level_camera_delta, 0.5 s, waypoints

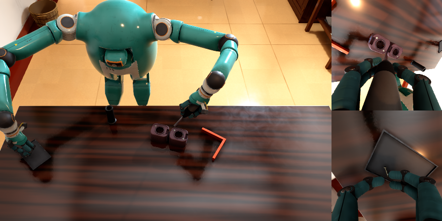R -657 1148 683, -1 100 -7, 98 -1 -18, 8, tips 0 -13 129, 12 12 131, -12 12 131. L 103 978 790, -43 90 2, -89 -42 -18, 24, tips 0 20 145, 12 -19 147, -12 -23 147. Base. Camera 1935, 1 77 64, 100 -1 0

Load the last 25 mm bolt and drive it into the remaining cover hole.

R500520500500498501499t500500500i500501500m500500500 L500498500500500500485t500482492i500516494m500517494 B500500500
